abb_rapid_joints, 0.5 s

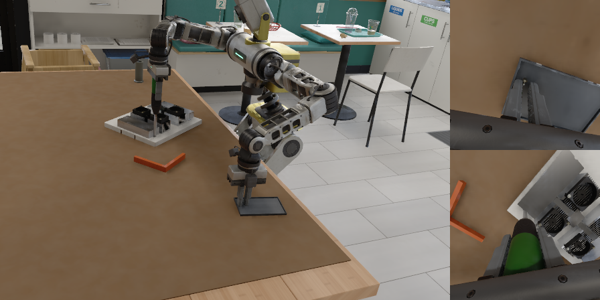R joints 102 -5 -91 62 -78 94 -113, 469 80 188, 1 0 -100, 0 -100 0, 37. L joints 33 95 -54 86 -85 69 -103, 322 577 15, 0 0 -100, -100 9 0, 10. Torso joints 315. Base. Camera 946 1704 818, -39 -81 -44, -92 38 11
T_ROB_R: MoveAbsJ [102.4,-5.0,-90.9,61.8,-78.5,93.8,-112.9], vmax, fine, tool0;
T_ROB_R: g_MoveTo 37.0;
T_ROB_L: MoveAbsJ [32.9,94.5,-53.7,86.3,-84.6,69.4,-103.1], vmax, fine, tool0;
T_ROB_L: g_MoveTo 10.3;
Set_torso [315.3];
Set_base [0.0,0.0,0.0];

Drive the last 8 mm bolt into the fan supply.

T_ROB_R: MoveAbsJ [102.2,-5.1,-91.0,61.3,-78.6,93.7,-113.3], vmax, fine, tool0;
T_ROB_R: g_MoveTo 0.1;
Set_base [-0.1,0.0,0.0];
